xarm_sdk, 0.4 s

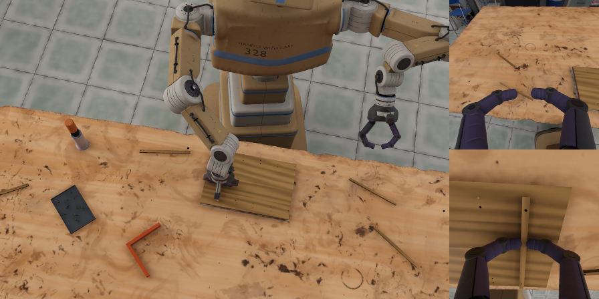R 478 -197 21, -5 2 -100, -24 -97 -1, 5, tips 0 -12 129, 0 10 129. L 455 303 233, 74 -7 -67, -9 -100 0, 20, tips 0 19 130, 0 -18 131. Base. Camera 1025 -253 1742, -36 4 -93, 6 100 2
right.set_servo_cartesian([477.5, -197.3, 21.4, -179.6, 3.2, -13.9])
right.set_gripper_position(37)
right.move_thumb(0.0, -11.7, 129.4)
right.move_index(0.0, 10.4, 129.4)
left.set_servo_cartesian([454.9, 302.6, 232.8, 179.8, -47.8, -5.0])
left.set_gripper_position(136)
left.move_thumb(0.0, 18.8, 130.3)
left.move_index(0.0, -18.0, 130.7)
base.move(0.0, 0.0, 0.0)

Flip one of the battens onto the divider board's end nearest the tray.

right.set_servo_cartesian([478.1, -195.9, 22.2, -179.6, 3.1, -13.9])
right.set_gripper_position(0)
right.move_thumb(0.0, -9.4, 128.2)
right.move_index(0.0, 7.2, 127.8)
left.set_servo_cartesian([455.0, 302.5, 232.9, 179.8, -47.8, -5.0])
left.move_index(0.0, -18.6, 130.7)
